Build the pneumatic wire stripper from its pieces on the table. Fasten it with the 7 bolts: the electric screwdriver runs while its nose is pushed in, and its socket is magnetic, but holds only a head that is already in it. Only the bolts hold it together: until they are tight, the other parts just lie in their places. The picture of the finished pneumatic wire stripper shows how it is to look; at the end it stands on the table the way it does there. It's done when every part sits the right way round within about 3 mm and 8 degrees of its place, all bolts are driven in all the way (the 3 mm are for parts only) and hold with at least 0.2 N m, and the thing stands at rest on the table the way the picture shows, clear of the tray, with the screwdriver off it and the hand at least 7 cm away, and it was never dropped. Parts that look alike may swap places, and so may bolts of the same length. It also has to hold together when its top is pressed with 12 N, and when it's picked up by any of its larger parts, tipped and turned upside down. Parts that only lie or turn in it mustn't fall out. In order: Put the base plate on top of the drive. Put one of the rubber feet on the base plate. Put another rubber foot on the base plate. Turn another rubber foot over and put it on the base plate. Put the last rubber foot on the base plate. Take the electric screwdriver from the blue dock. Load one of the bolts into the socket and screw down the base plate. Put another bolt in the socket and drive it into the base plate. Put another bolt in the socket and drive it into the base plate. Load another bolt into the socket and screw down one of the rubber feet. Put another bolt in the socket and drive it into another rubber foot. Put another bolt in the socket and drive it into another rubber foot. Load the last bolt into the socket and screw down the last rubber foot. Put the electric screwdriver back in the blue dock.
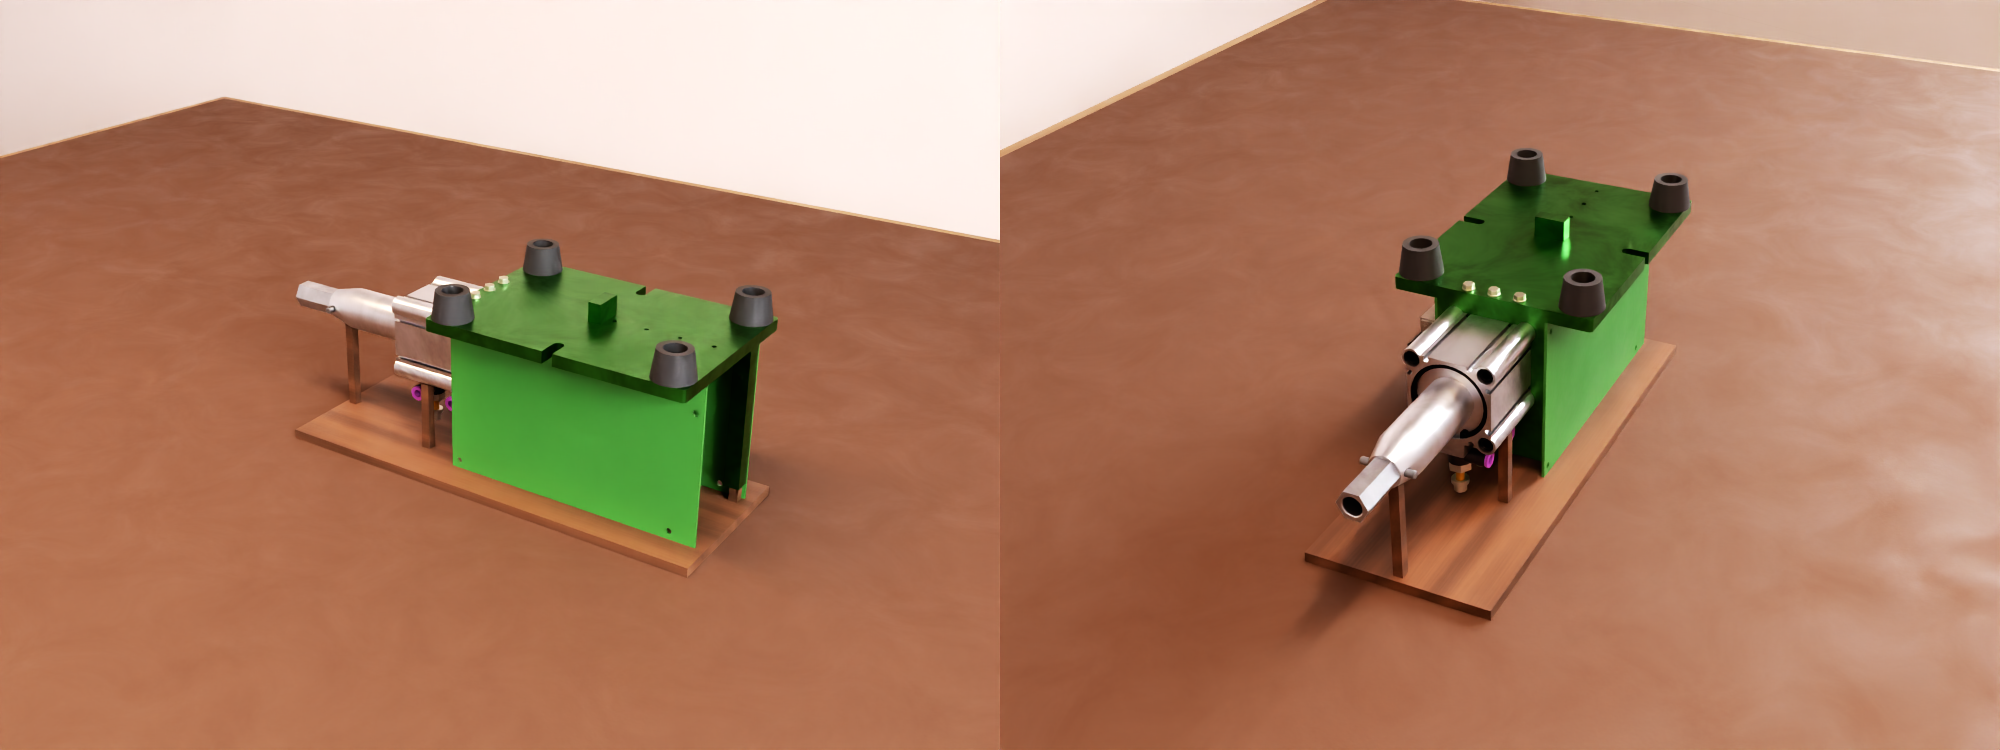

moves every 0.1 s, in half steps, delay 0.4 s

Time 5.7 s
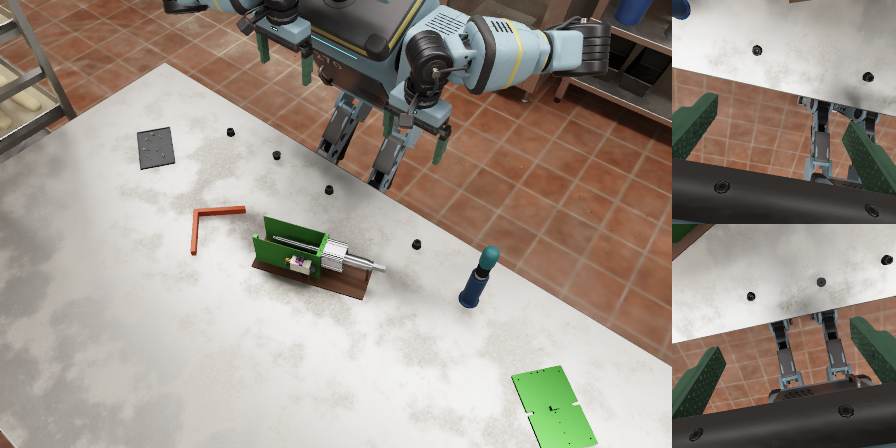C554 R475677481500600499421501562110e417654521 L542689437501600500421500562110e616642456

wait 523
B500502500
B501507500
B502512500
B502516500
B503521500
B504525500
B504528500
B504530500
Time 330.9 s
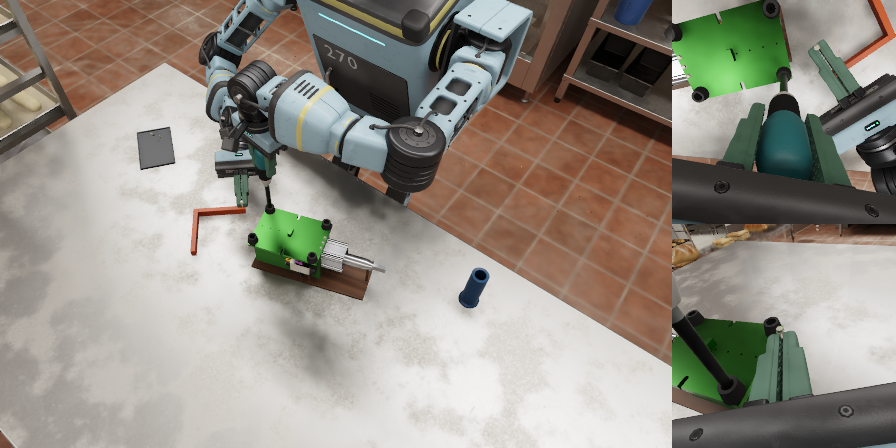C554 R451728428512527404401499488002e423719555 L465702433500600500429500571034e533651396

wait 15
L500502500
L501490498e502488501
L499468497500502500500
L497438497500506500500
L492422492498514499500
L486426483498520499500
L484456482500518500500
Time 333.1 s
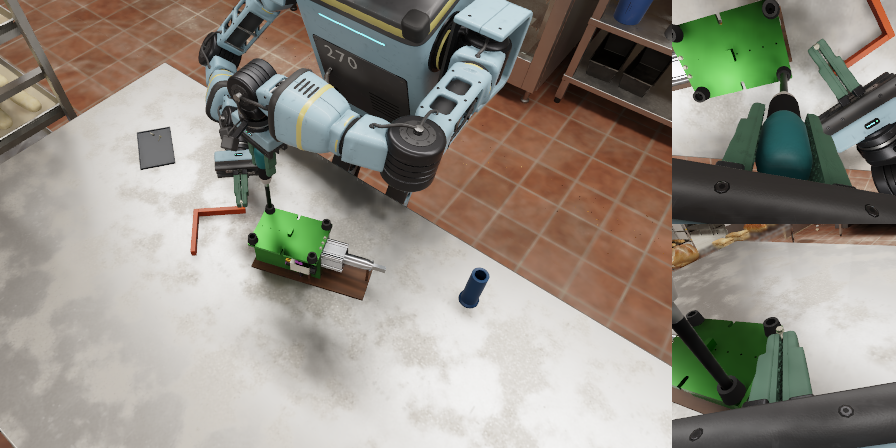C554 R450728428512527404401499488002e423719555 L465700433500600500430500571034e533648396

L489494489
L496512494
hold
L500500500
hold
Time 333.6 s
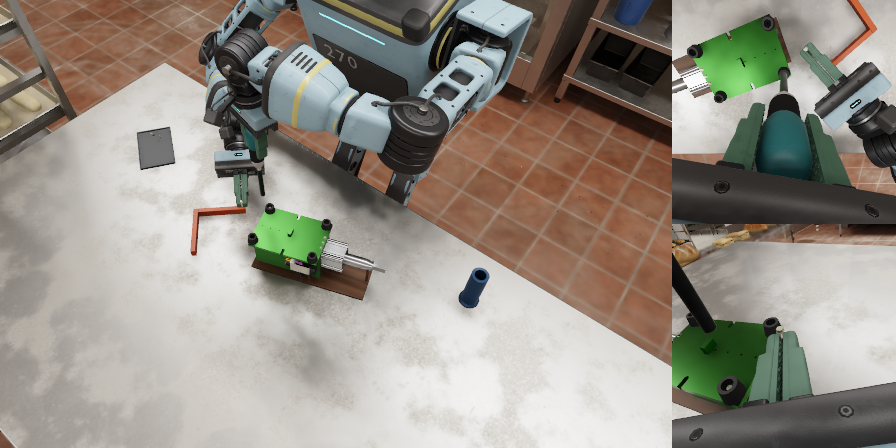C554 R451728428512527404401499488002e423719555 L462685430500600500440500580034e532642398

hold
hold
hold
hold
hold
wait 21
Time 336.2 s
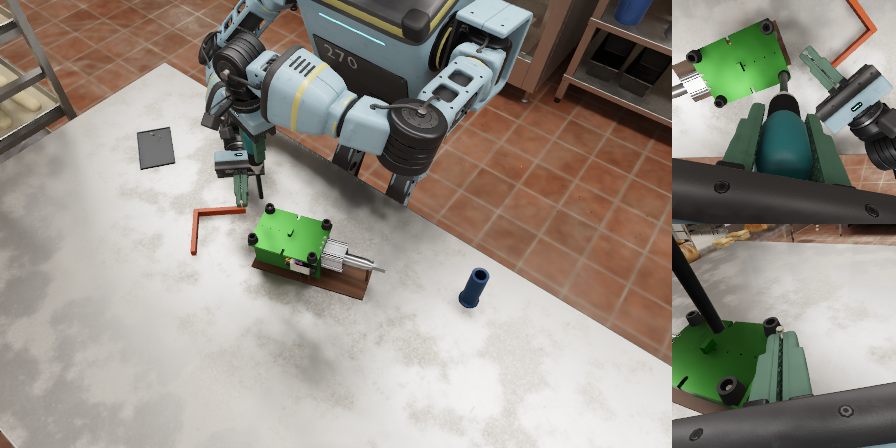C554 R451728428512527404401499488002e423719555 L462686429500600500440500580034e532643398

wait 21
L494500499500512500500
L486500498500528500500
L476502496500536500500e485498511
L469500496500536500500
L468500497500536500500
L468500499500536500500
L472500499499532502500
L478502499499528502500
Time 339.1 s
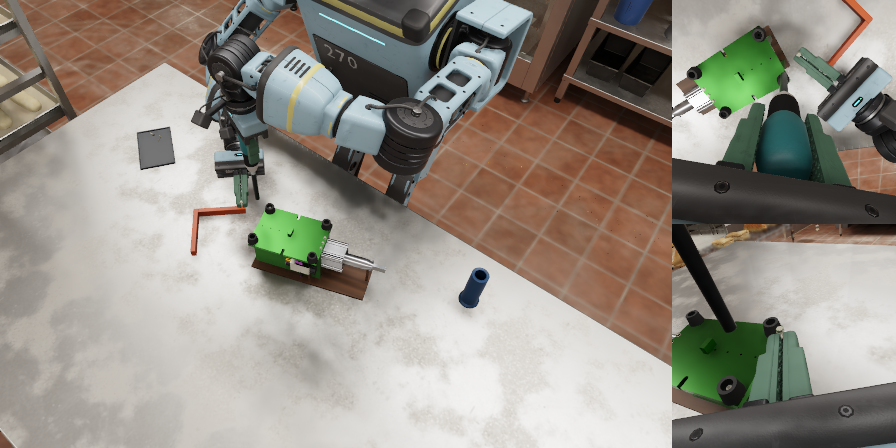C554 R451728428512527404401499488002e423719555 L458687429500600500458500591034e528643400

L487504499500518500500
L496504498
L500504500
L502504501
L501502503
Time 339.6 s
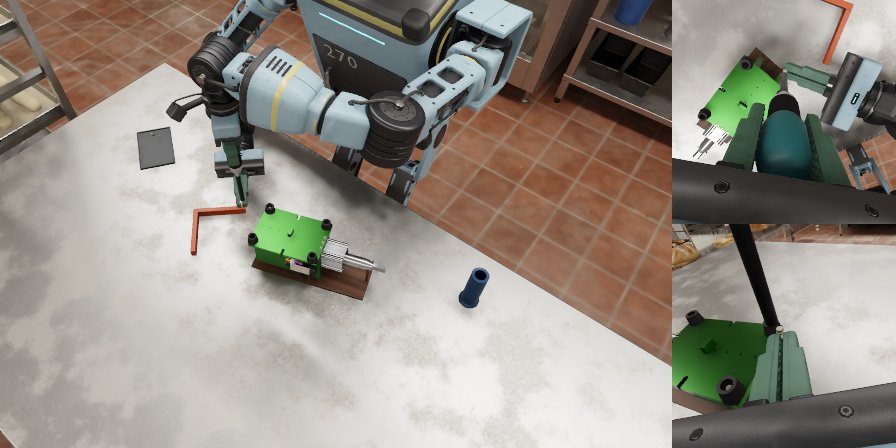C554 R451728428512527404401500488002e423719555 L450688428499600500487500599034e523644404

L497502503
L497500501
R500498500 L500500496
L503500497
L504498502
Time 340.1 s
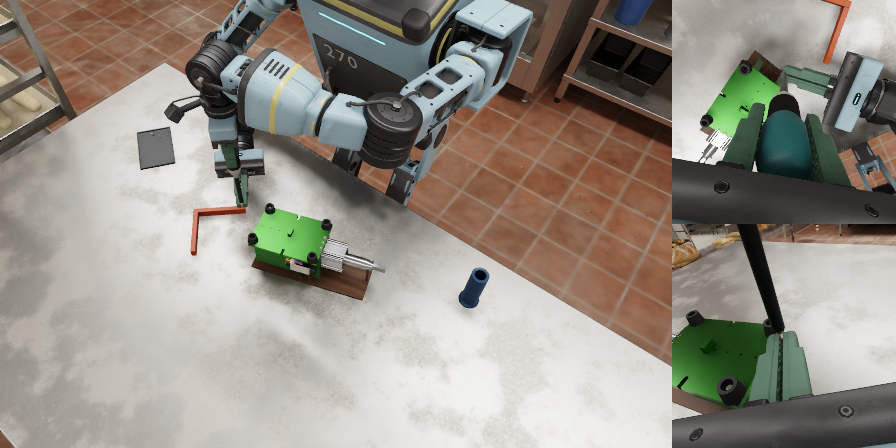C554 R451728428512527404401499488002e423719555 L450689428500600500488500599034e523645404

L503498503
L499502502
hold
hold
L500500500
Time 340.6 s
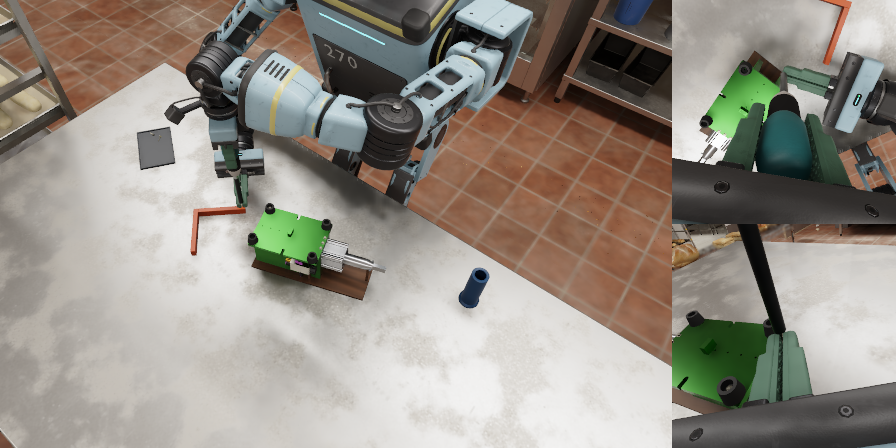C554 R451728428512527404401499488002e423719555 L450689428499600500488500599034e523645404

hold
hold
hold
hold
hold
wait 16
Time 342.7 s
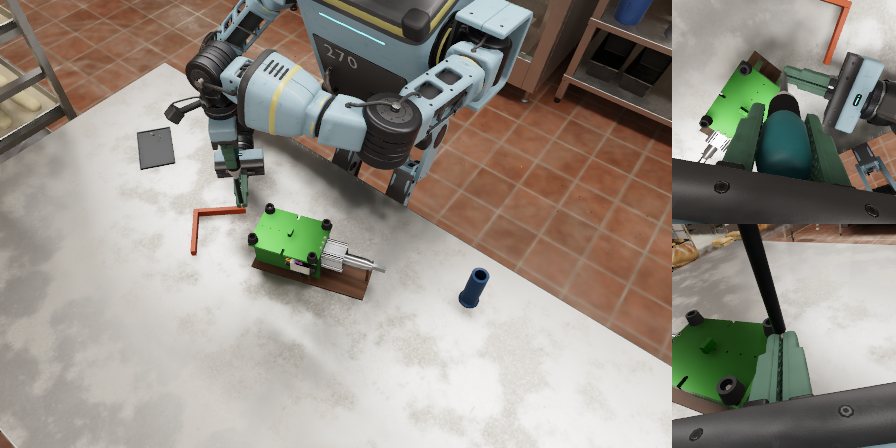C554 R451728428512527404401499488002e423719555 L450689428500600500488500599034e523645404

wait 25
R500500500500500500514
R500500500500500500510
hold
hold
hold
R499500513
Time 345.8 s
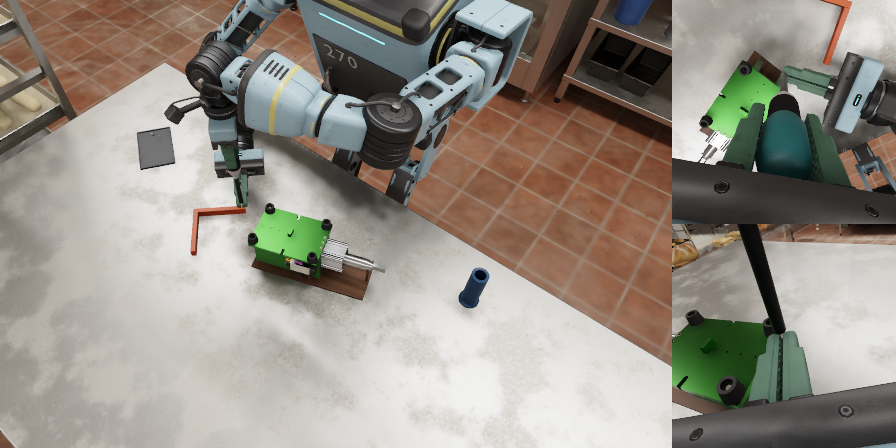C554 R451728428512527404401499488010e423719554 L450690428500600500488500599034e523645404

R495500526500502500500 L501498498
R490500535503510499500 L505496489
R486502538508518497506e520512535 L510496476
R483504539512526497500 L521496457e528494480
R480508537512532497500 L530496441
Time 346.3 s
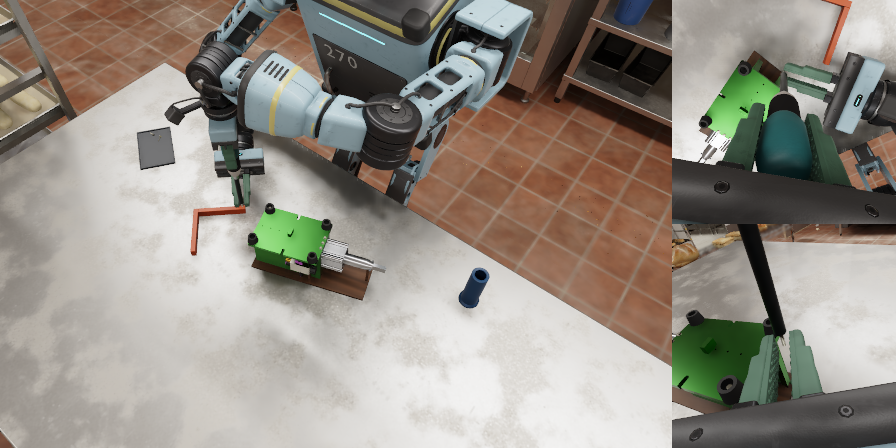C554 R450728430511527404401499488012e423719557 L450690428500600500488500599034e523645404

R472508534513536495500 L529508438
R466510533515536496500 L524526449
R462512532515536496500 L511530470
R465512531515536496500 L502522490
R467512532515536496500e534520491 L500514500
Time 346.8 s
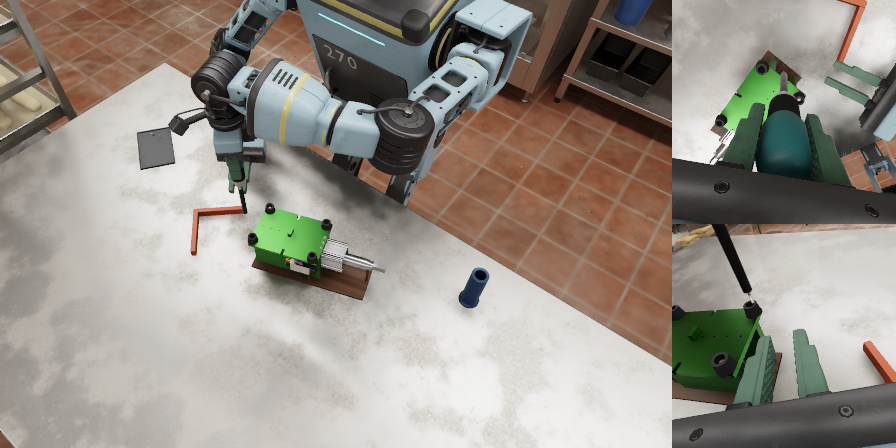C554 R445729441491535407401503510018e433724565 L455689417499600500488500599034e531646398

R467512532514536497500 L499506502
R467514532514534497500
R467514532513534495500 L498500499
R467512532513536495500
R470512530514536493500 L499500502
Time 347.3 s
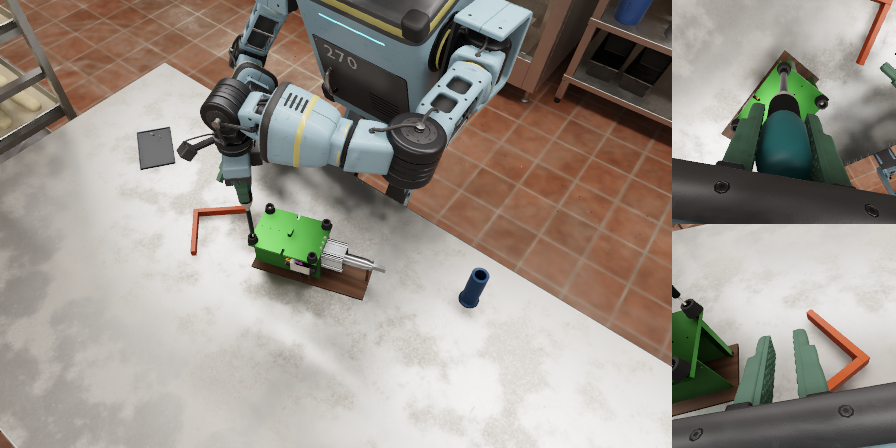C554 R436732450463549421410504544018e443730565 L457696412500600500488500599034e533649396

R472512529511534489500
R470512530507534488500e518510477
R471510531506536487500
R474508530506536487500
R474510530506534487500
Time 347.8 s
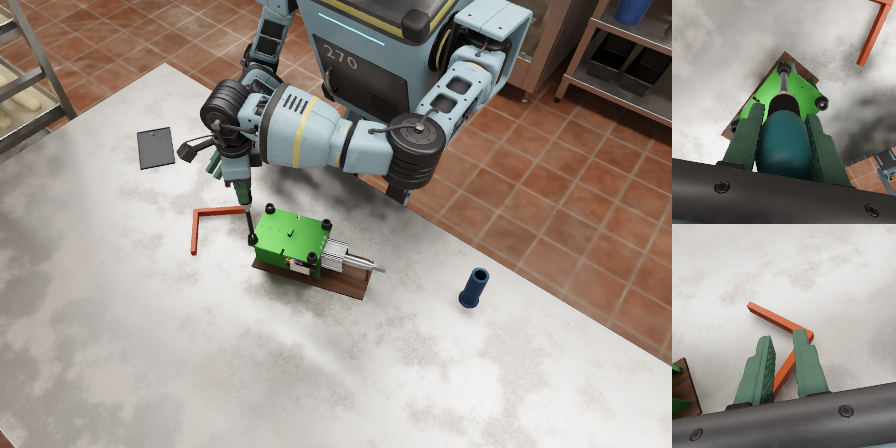C554 R427736458444560443430502571018e451734559 L457696412500600500488500599034e533649397

R471512531506534487500
R473512532508534486500 L500498500
R473510532506534485500
R475508533506534487500e505502474
R477510534507536488500
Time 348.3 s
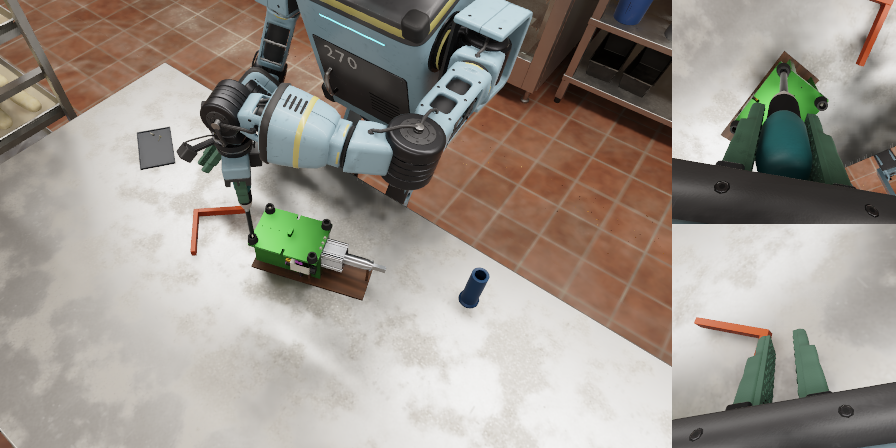C554 R419739467437570467457505590018e457737553 L457696412500600500488500599034e533649396

R475510533506534487500
R474512530506534487500e530504461
R476512531502534486500e553506453
R478510532497534486500e556504450
R478510532497534488500e553500447
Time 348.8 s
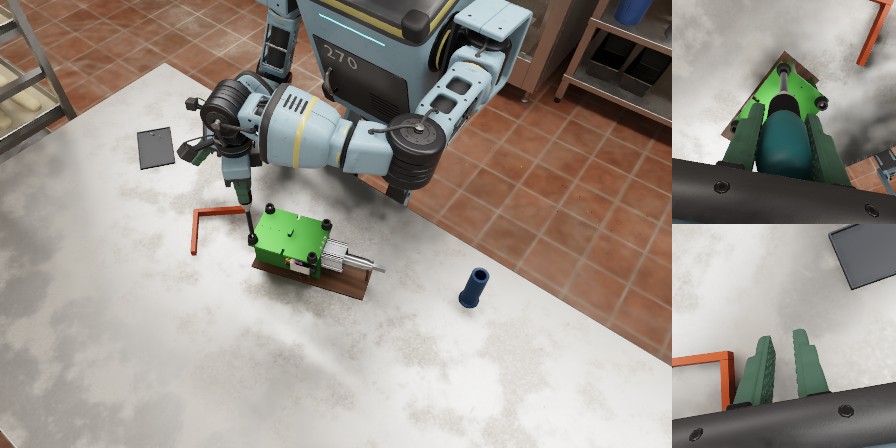C554 R412742476440580492490503599018e459737545 L457696412500600500488500599034e533649396

R479510528495534487500e546494444
R480510526494534489500
R477510527494536489500
R477510529495536487500
R477508527495534487500
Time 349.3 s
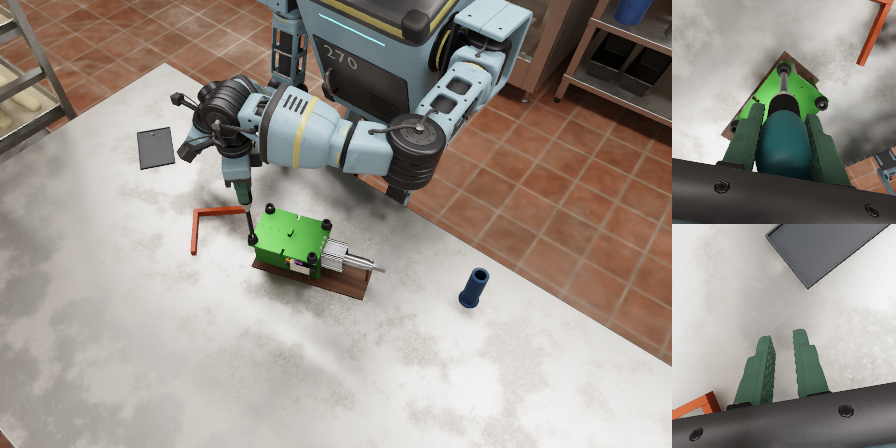C554 R406745485452588508523503597018e473738531 L457696412500600500488500599034e533649396

R477508527492534488500
R478508525492534488500e492488464
R478510525495534487500e496484453
R478510525495534487500e492482453
R476510525492534488500e487484460
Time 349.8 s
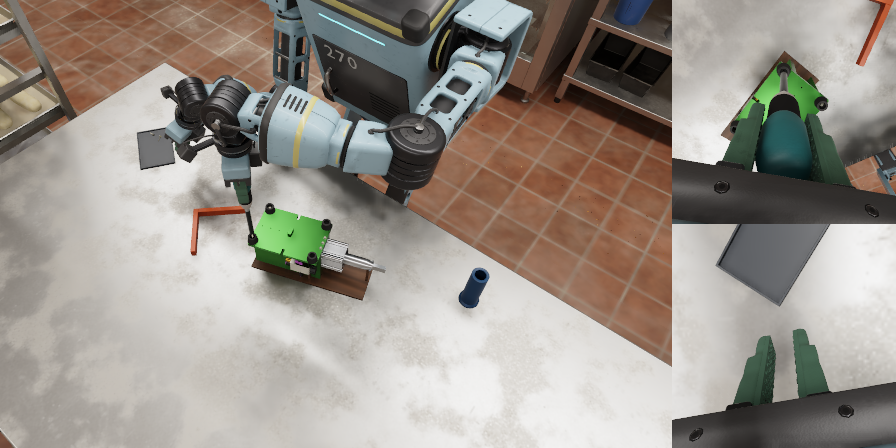C554 R400748493468593516554504584018e470736523 L457696412500600500488500599034e533649397

R476508525491534492500
R474508526489534495500
R474510526486534496500
R475510524486534496500
R475508524486534496500
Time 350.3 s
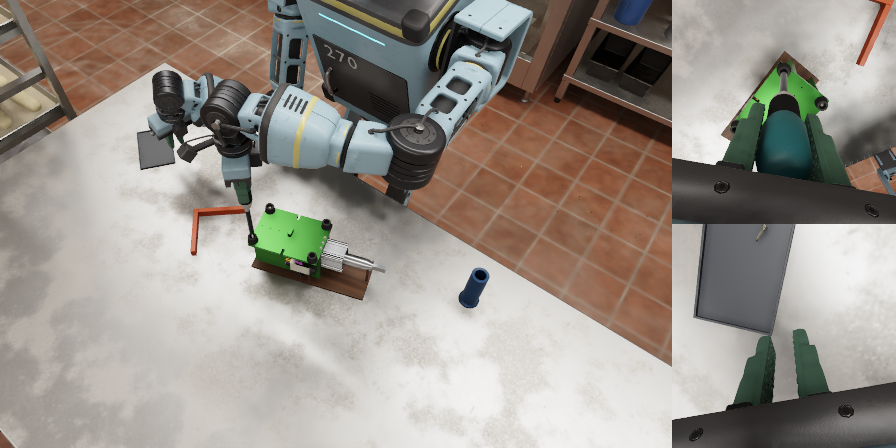C554 R394751500486598517579501562018e467731512 L457696412500600500488500599034e533649396

R475506524486534498500
R475508524486534498500
R475506524486534496500
R475504524486534496500
R475506524486534496500
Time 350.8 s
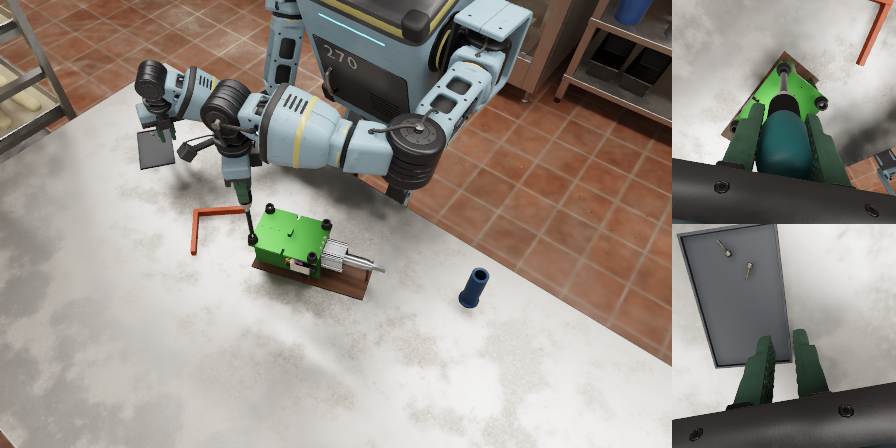C554 R387754507494600507595504532018e460729509 L457696412500600500488500599034e533649396

R475510524486534496500
R479518519486534496500
R484526513487532499500
R491530507492520499500
R496530505
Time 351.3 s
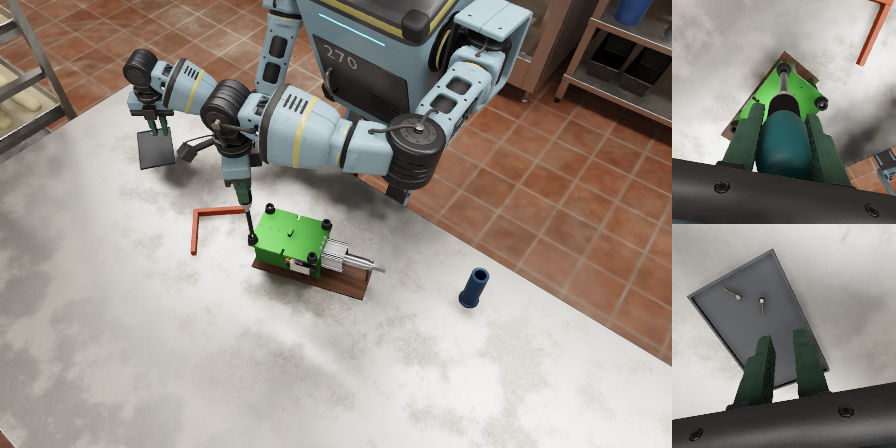C554 R380756514498600495600502499018e453725507 L457696412500600500488500599034e533649396

R498520504
hold
hold
hold
hold
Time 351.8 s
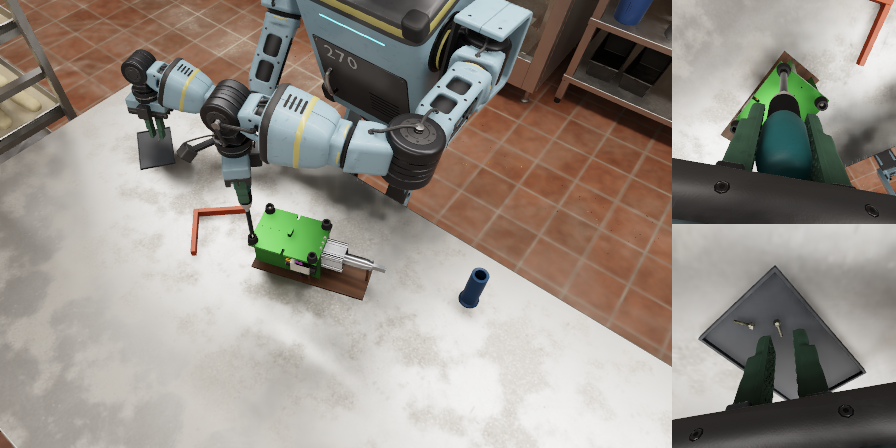C554 R377763516498599488598499480018e451725507 L457696412500600500488500599034e533649396

hold
hold
hold
hold
hold
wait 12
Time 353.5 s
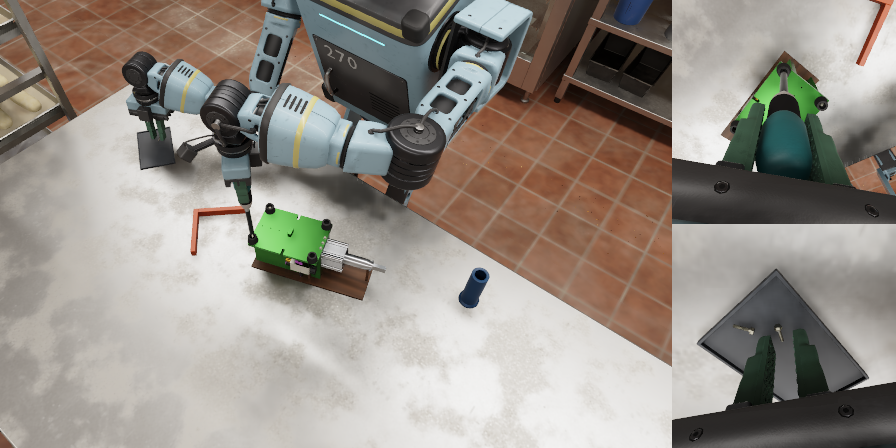C554 R377763516498599488598500480018e451725507 L457696412500600500488500599034e533649396

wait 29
R500500500500500500494
R499502497 L498500499
R495506496499498502500 L498504499
R495508496 L498504499
R498508499500498500500
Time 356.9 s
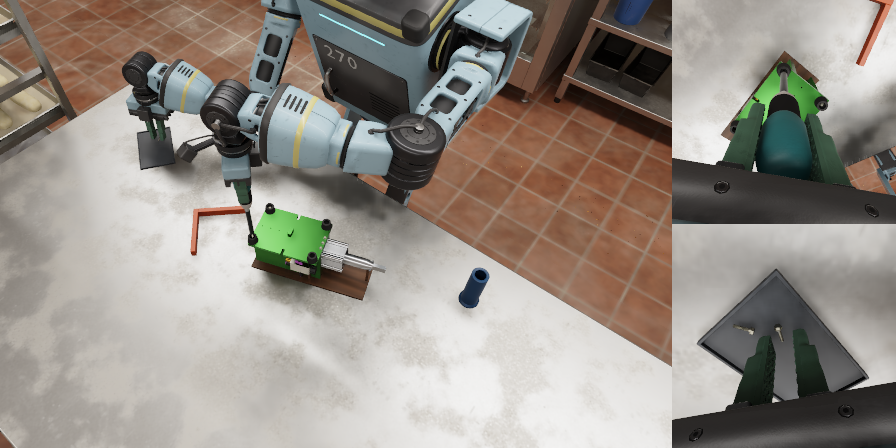C554 R377763516498599488598500480018e451725507 L457696412500600500488500599034e533649396

R500508500 L500502500
R500508500 L502504501
L502504501
hold
hold
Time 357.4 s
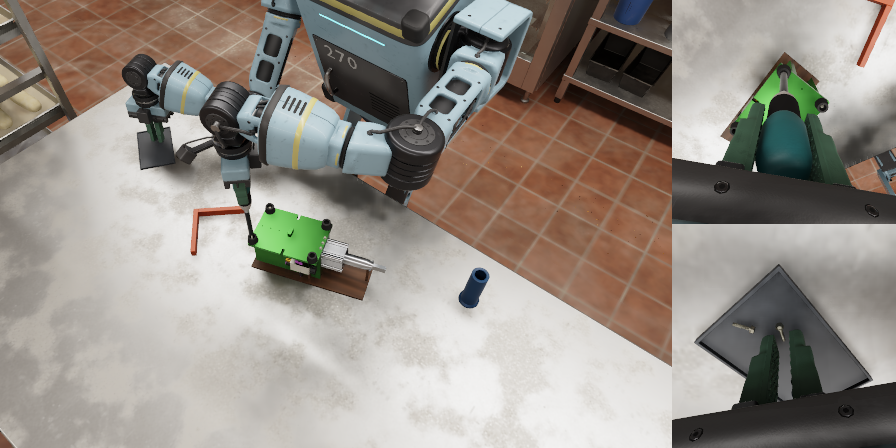C554 R376765516498599488598500482012e451725507 L457697412500600500488500599034e532650397

R500502500500500500488
hold
hold
hold
hold
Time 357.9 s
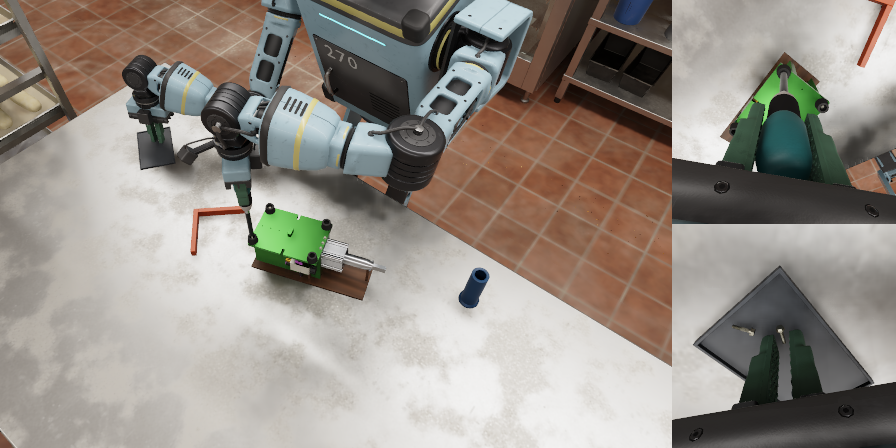C554 R376765516497599488598500482011e452725507 L457698412500600500488500599034e532650396

hold
hold
hold
hold
hold
hold
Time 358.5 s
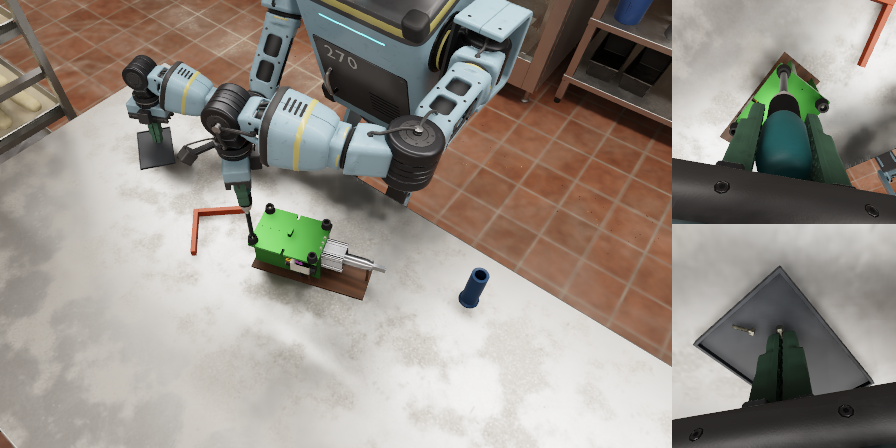C554 R376765516497599488598500482002e452725507 L457698412500600500488500599034e532650396

hold
hold
hold
hold
hold
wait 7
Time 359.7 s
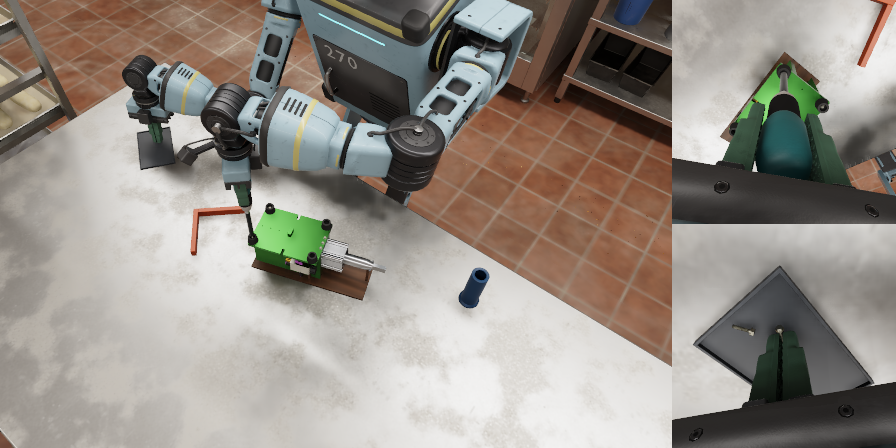C554 R376765516497599488598500482002e452725507 L457698412500600500488500599034e532650396

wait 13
L501502498
L504504495
L506506496
L503502497
L501502498
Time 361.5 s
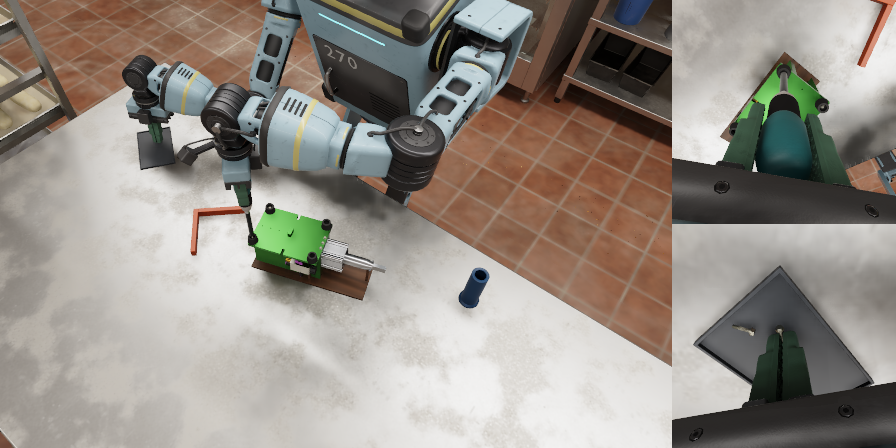C554 R376765516497599488598500482002e452725507 L457698412500600500488500599034e533650396

L500506500
hold
hold
hold
hold
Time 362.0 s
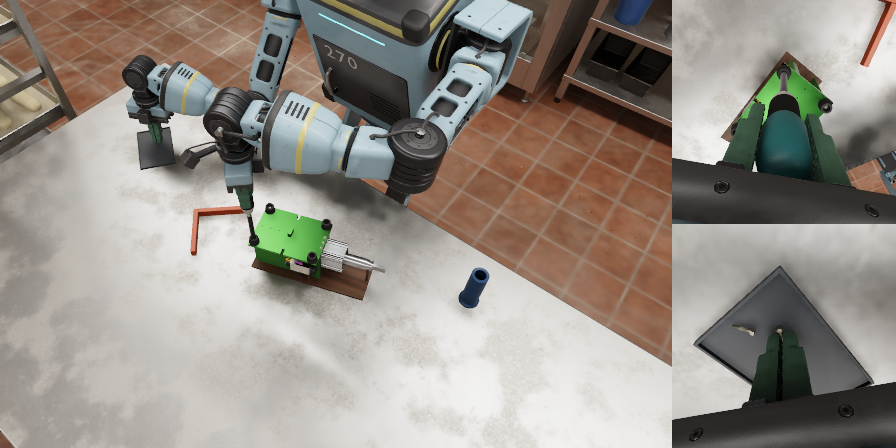C554 R376765516497599488598500482002e452725507 L458700411500600500488500599034e533651396

hold
hold
hold
hold
hold
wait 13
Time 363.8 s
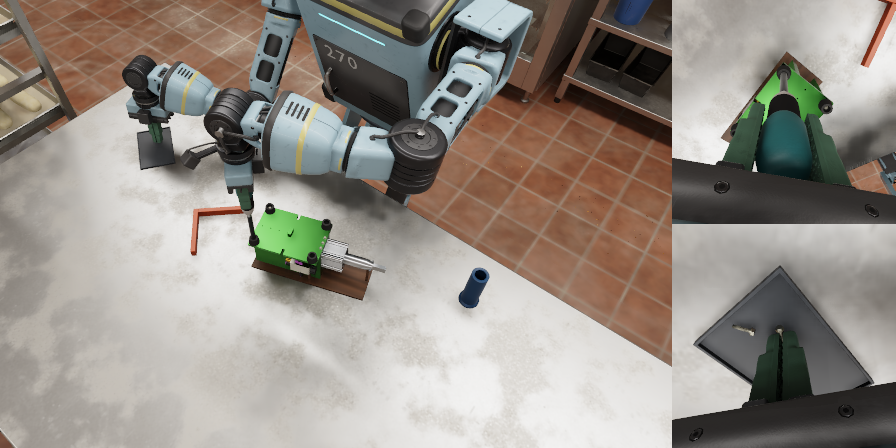C554 R376765516497599488598500482002e452725507 L458700411499600500488500599034e533651396

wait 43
Re502514525
Re501526553
Re499528563
Re498526565
Re496522566
Re493518567
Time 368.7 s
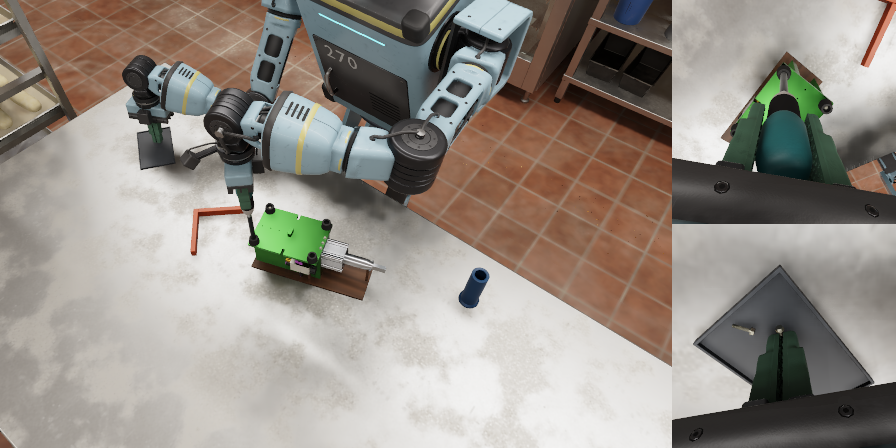C554 R376765516497599488598501482002e452728513 L458700411499600500488500599034e533651396

R500498500e491512557 L500504500
R501486503 L499508502
R502470501501496503500 L500512500
R505460493503486512500 L500514500
R508458486505476519500
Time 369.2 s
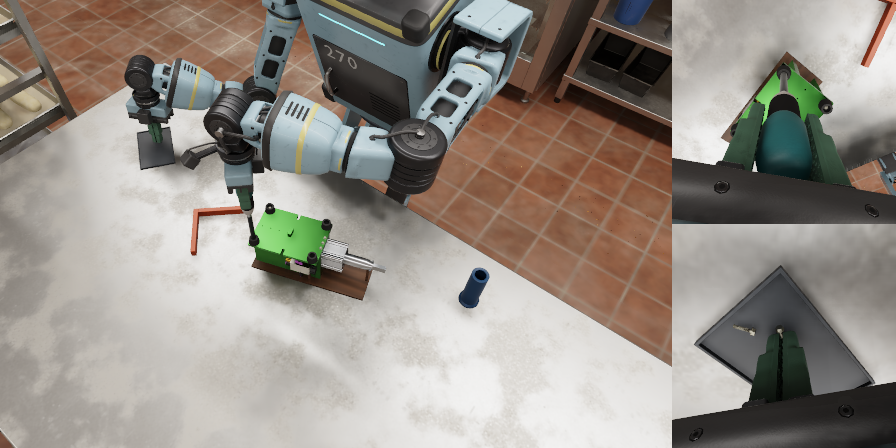C554 R376765516497599488598501482002e451733530 L458700411500600500488500599034e533651396

R514464478507474520500 L500510500
R517474470507474520500
R521482466506474522500e533512519 L501510498
R527486463506472522500
R529488462506472522500 L499508497
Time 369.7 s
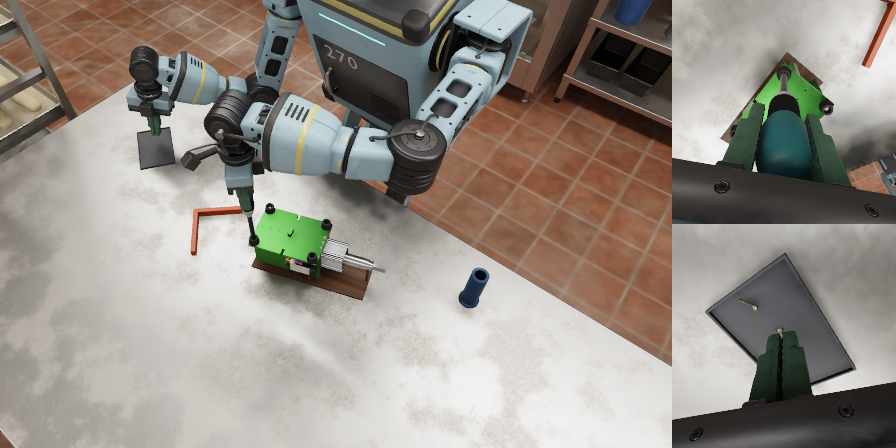C554 R378755513486599490599513497002e453735532 L458701411500600500488500599034e533652396

R529490462506474522500
R528490464506474522500 L498510499
R528490464508472523500 L500510500
R528490464508472523500
R529490462506474522500
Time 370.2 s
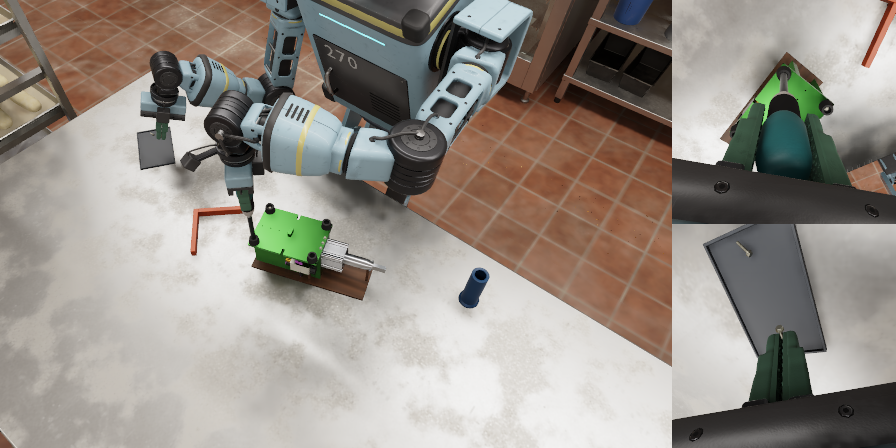C554 R385751503468594491591533523002e463738536 L458701411500600501488499599034e533652396

R529490462506474522500 L499510497
R531492463506472522500e520502535
R531492463506472522500 L498510499
R529492462506474522500
R529490462506474522500 L500510500
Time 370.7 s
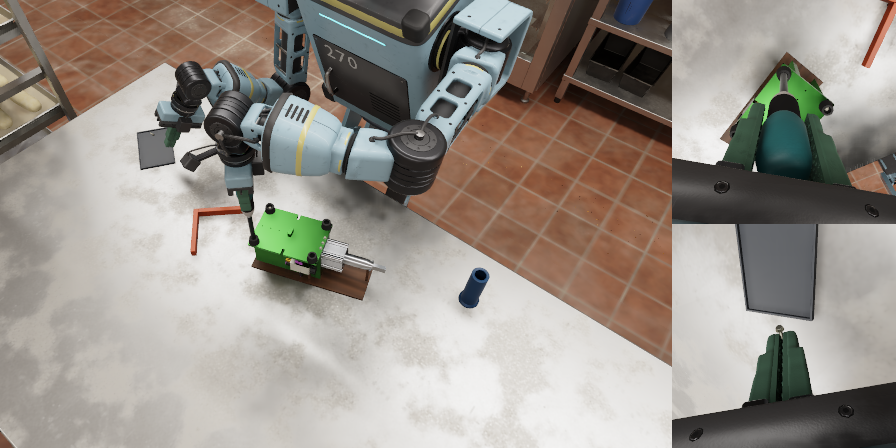C554 R393748493451586487573549548002e472739543 L458701411500600500488500599034e533652396

R529490462506472522500
R529488462506472522500 L500510500
R531488463506474522500e498498525
R533490464506474522500
R532488461506472522500 L500510500
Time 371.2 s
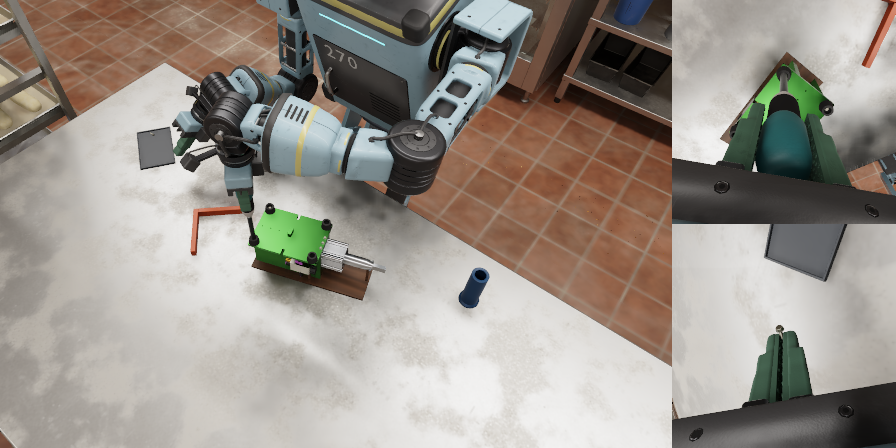C554 R401745483438575477546558567002e476739551 L458701411500600500488500599034e533652396

R534488462506472522500
R534488462508474523500
R532488461508474523500
R531490459507472520500e480498511 L500510500
R531492457507472520500
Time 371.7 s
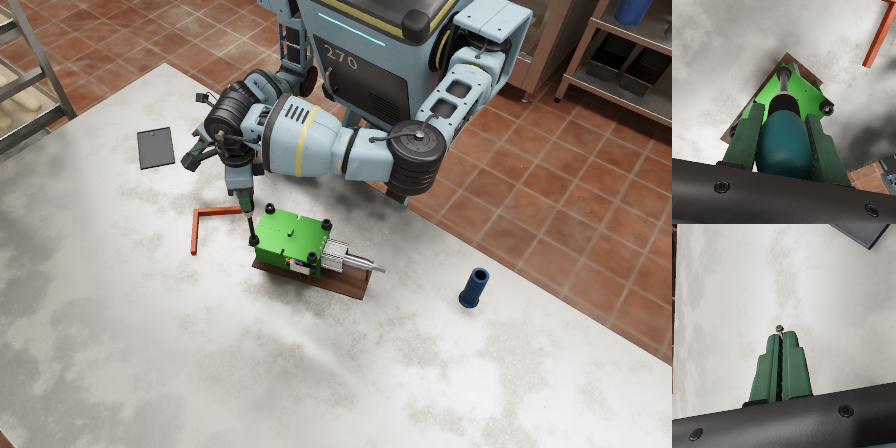C554 R410742472431563464513560579002e476738557 L458701411500600500488500599034e533652396

R531490457506474522500
R533488460506474522500
R533486460506472522500e472496503
R533488460506472522500
R534488460506472522500 L498510499
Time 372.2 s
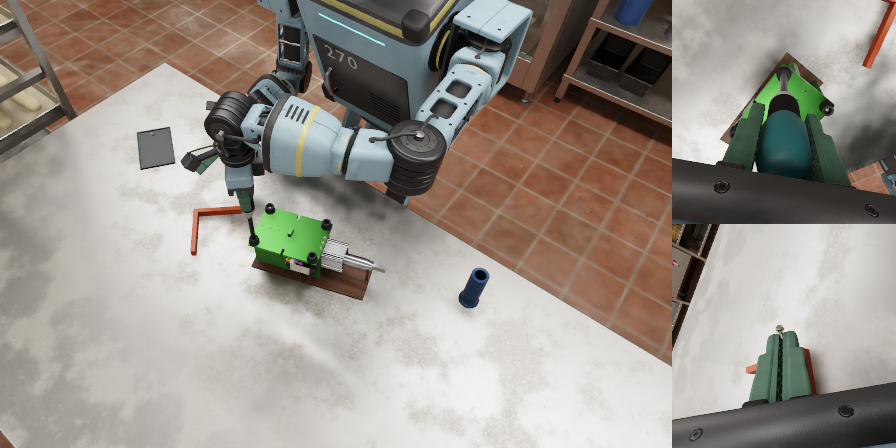C554 R419739461430551450480554582002e472738559 L458702411500600500488500599034e533652396

R537488459508472523500
R537490459508472523500
R539494460506472522500e469498491
R538494462507474520500
R534488460506474522500
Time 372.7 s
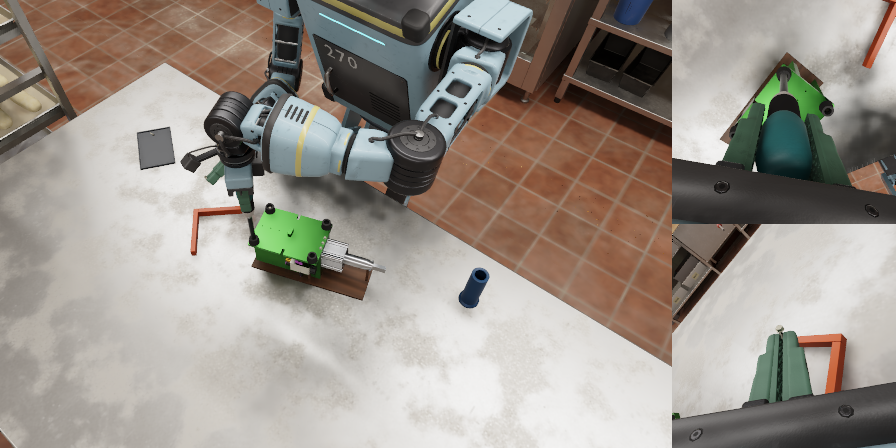C554 R429735450435540435449540576002e466737558 L458702411500600500488500599034e533652396

R535486458506472522500 L498510499
R537490459507472520500
R537490459507472520500e465492476 L500510500
R536490461508472523500
R535490465506474522500
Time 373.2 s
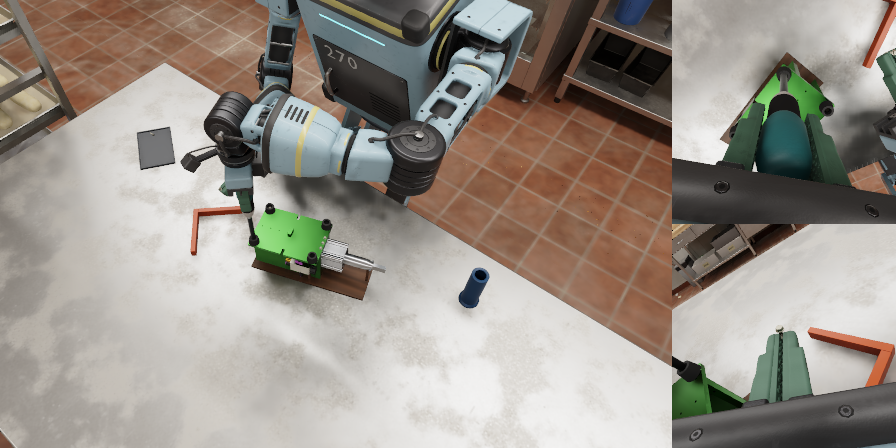C554 R439732439446531422424522561002e458737554 L458702411500600500488500599034e533653396

R529488473504480517500
R518488484504486511500 L498510499
R508492492
hold
R500500500
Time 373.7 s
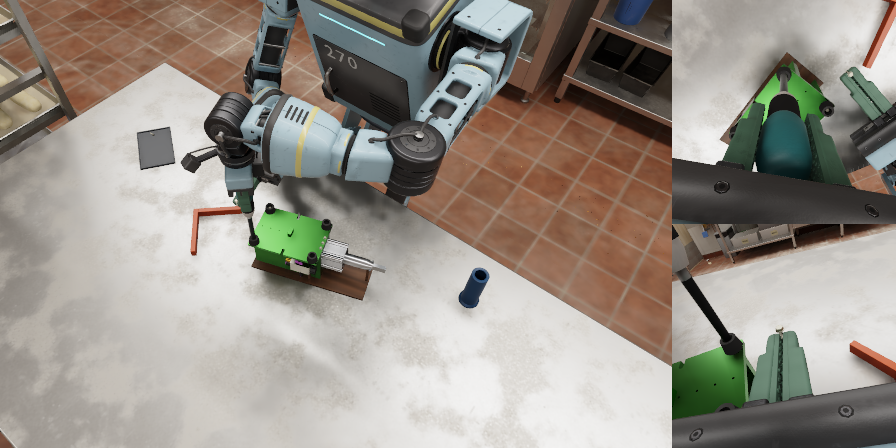C554 R449729429460527412409502542002e450735548 L458702411500600500488500599034e533653396

hold
hold
hold
hold
hold
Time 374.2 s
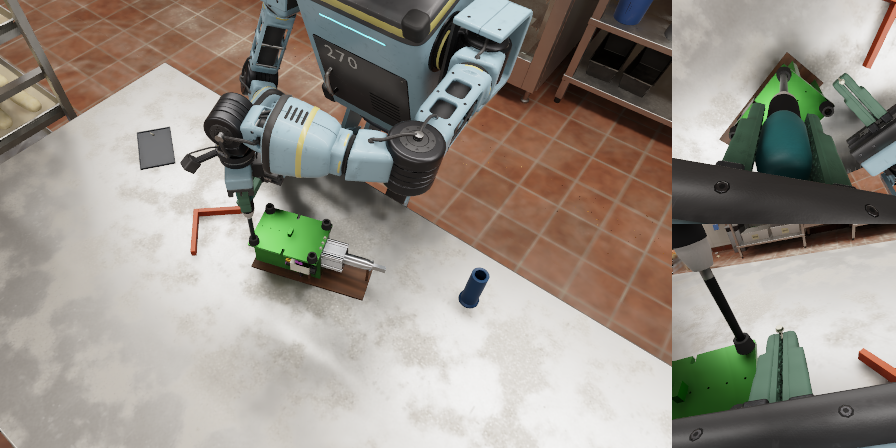C554 R450728428462527412408500539002e449735547 L458702411500600500487500599034e533653396

hold
hold
hold
hold
hold
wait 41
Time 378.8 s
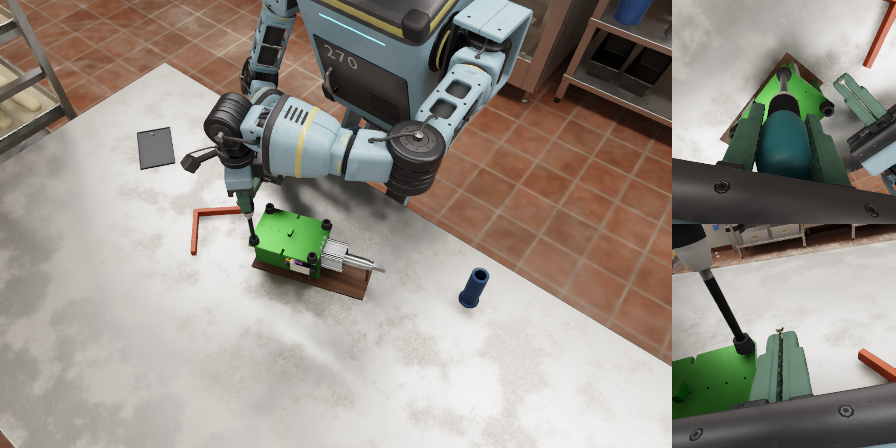C554 R450728428462527412408500540002e449735547 L458702411500600500488500599034e533653396

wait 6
L500504500
L501492498
L500474500500498500500e502480501
L499446506500494500500
L500422520500486500500
L504424541500478500500
L506444548498478499500
L506482533500486500500
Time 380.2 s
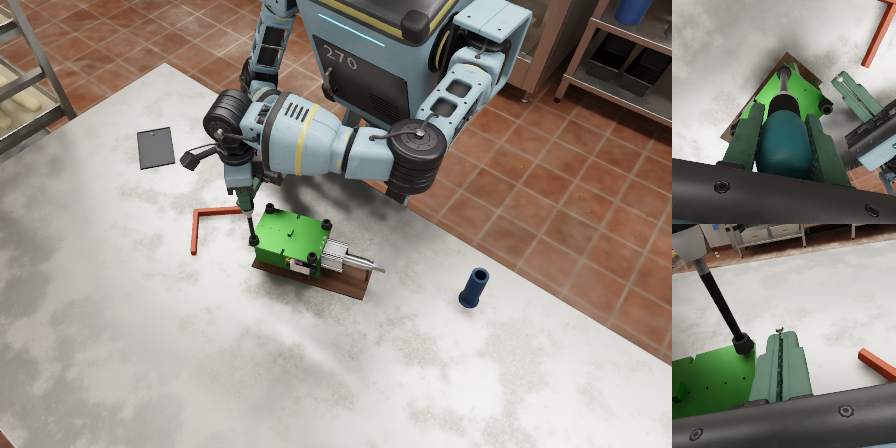C554 R450728428462527412408500540002e449735547 L458696411500600500485500599034e533649396

L504508517
hold
L500502500
hold
hold
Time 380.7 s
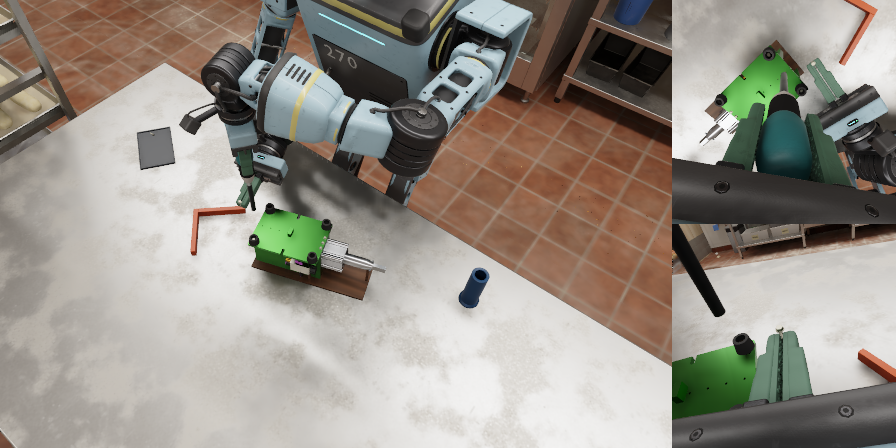C554 R450728428462527412408500539002e449735547 L459686420500600500471500596034e532644398

hold
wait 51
L497498503500506500500
L487498510500520500500e488492508
L476500520500532500500
L465500531500536500500
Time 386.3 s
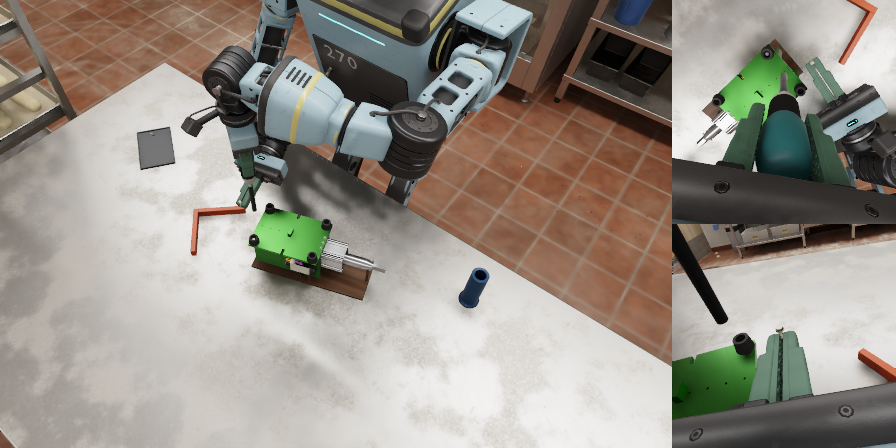C554 R450728428462527412408500540002e449735547 L459686420500600500471500596034e532644398

L462502532499532502500
L470504524499528502500
L481504514500520500500
L493504506500510500500
L500504500
